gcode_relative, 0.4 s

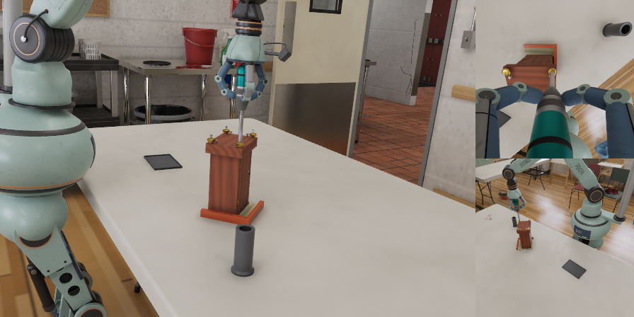R 362 -411 308, -3 0 -100, -98 -19 3, 28, tips 0 -25 132, 16 8 131, -21 9 130. Base. Camera -193 -1315 494, 50 82 -29, 86 -51 6

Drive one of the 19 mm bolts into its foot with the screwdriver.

G91 G1 X-0.7 Y-0.6 Z-1.3 A0.0 B0.0 C0.0 S13.3
